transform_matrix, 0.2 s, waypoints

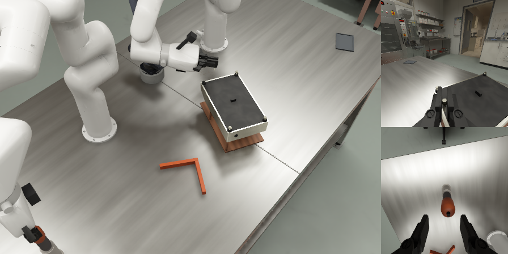R 339 -718 246, 1 0 -100, -99 16 -1, 55. L 258 56 194, 78 61 -13, 61 -79 0, 8. Camera 857 -725 1065, -41 46 -79, 75 67 0
right matrix: -0.163 -0.987 0.006 0.339 -0.987 0.163 0.002 -0.718 -0.003 -0.005 -1.000 0.246; gripper: 0.055
left matrix: 0.105 0.615 0.782 0.258 0.082 -0.789 0.609 0.056 0.991 0.000 -0.133 0.194; gripper: 0.008

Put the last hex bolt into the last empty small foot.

right matrix: -0.160 -0.987 0.004 0.339 -0.987 0.160 0.009 -0.718 -0.010 -0.002 -1.000 0.246
left matrix: -0.003 0.616 0.788 0.245 -0.002 -0.788 0.616 0.010 1.000 0.000 0.003 0.176; gripper: 0.000
